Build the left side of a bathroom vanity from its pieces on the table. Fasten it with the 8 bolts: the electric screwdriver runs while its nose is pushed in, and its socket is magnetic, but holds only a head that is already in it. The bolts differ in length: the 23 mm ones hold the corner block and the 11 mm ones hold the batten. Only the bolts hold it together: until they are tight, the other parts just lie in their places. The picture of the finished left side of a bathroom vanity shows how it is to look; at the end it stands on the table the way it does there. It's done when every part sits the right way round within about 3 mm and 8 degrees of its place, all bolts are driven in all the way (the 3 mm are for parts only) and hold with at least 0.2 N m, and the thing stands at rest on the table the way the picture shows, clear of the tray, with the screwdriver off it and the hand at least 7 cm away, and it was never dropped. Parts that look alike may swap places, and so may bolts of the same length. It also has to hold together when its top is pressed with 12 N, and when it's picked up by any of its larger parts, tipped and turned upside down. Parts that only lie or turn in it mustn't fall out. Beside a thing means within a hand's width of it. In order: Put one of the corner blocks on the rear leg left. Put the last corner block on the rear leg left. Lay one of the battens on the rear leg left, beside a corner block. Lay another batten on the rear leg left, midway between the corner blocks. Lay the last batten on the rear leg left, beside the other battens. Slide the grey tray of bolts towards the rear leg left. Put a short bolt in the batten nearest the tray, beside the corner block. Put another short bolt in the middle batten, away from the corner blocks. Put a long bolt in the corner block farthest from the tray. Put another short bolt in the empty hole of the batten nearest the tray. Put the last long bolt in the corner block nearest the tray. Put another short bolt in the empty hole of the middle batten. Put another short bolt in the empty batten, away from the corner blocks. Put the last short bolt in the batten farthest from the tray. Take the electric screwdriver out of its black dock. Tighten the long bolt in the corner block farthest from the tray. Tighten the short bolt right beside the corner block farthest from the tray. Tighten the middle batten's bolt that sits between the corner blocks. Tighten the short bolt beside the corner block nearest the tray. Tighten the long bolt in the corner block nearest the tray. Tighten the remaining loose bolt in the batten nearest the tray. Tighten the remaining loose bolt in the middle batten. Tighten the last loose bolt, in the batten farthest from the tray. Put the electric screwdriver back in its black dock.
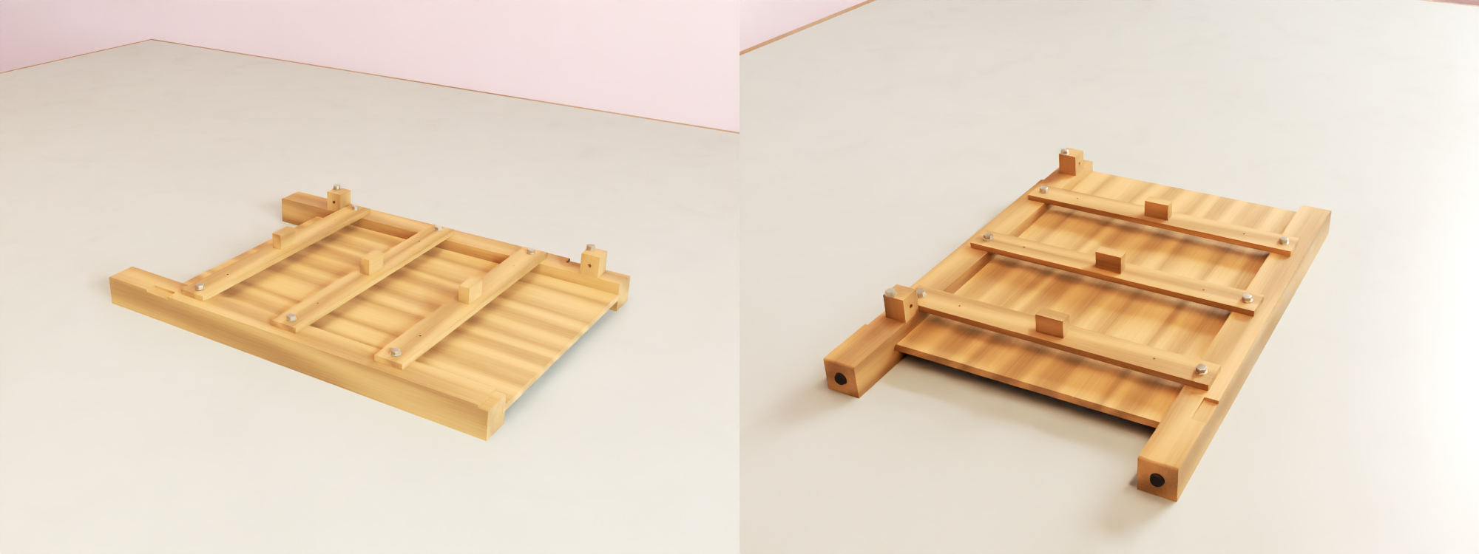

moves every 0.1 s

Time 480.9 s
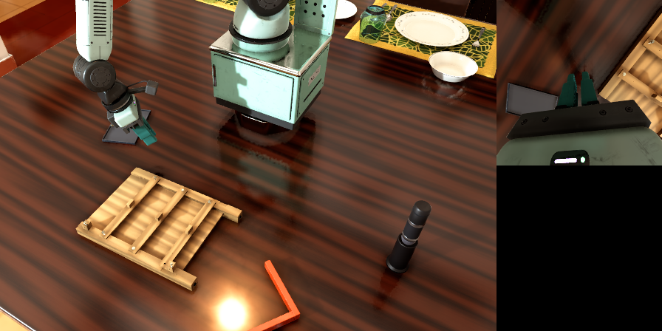C545 R435685460539592510525500403013e434558482

R473501526503511486500e475525529
R473501526503511486500
R472501527503511485500
R473501527502511484500
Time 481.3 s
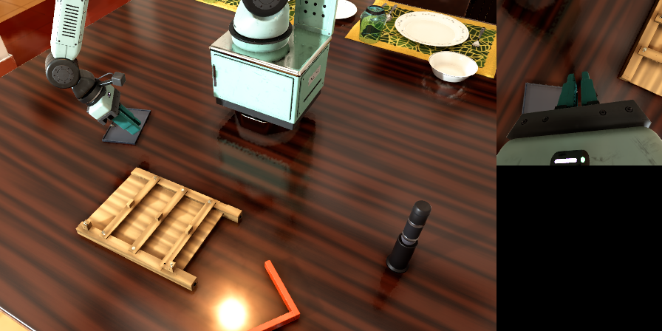C545 R425685469556582507512501401013e424569493

R472502527501511484500
R473503526500511485500
R472504526500511485500
R471508527499510487500
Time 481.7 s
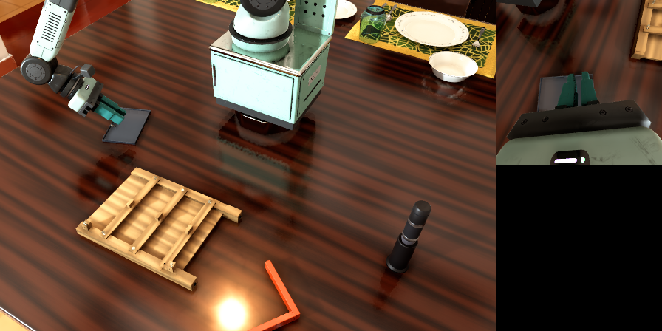C545 R411686482576565496494501400013e417585503

R472514527499508489500
R480518520499505493500
R489519512500502497500
R495515505500501499500
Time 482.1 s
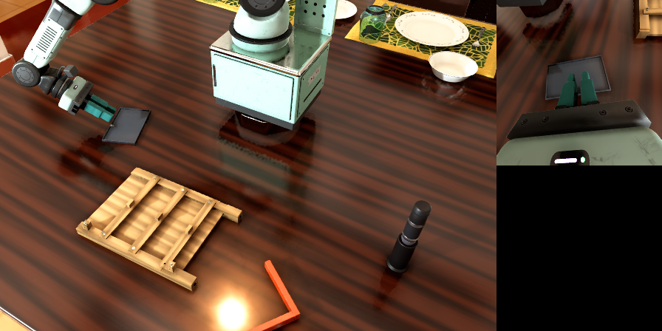C545 R403691490582556488485500401013e414604509

R498510502
R499506500
R500505499
hold
